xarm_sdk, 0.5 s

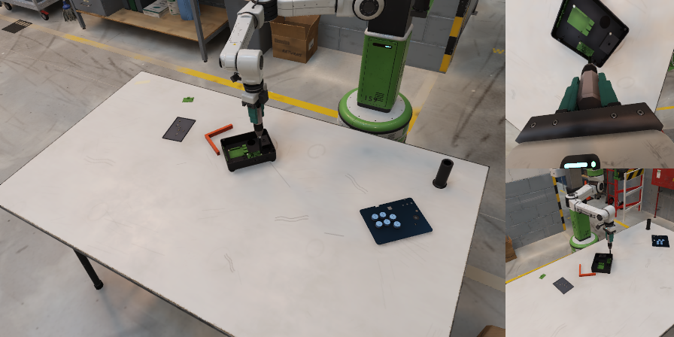R 793 -226 995, 0 0 -100, -100 3 0, 33. Base. Camera 1725 373 1897, -56 -39 -73, -49 87 -9
arm.set_servo_cartesian([793.3, -226.4, 995.0, 179.9, 0.3, -91.6])
arm.set_gripper_position(297)
base.move(0.0, 0.0, 0.0)

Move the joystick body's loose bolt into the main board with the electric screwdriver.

arm.set_servo_cartesian([793.5, -225.9, 993.0, 179.9, 0.3, -91.6])
arm.set_gripper_position(0)
base.move(0.0, 0.2, 0.0)
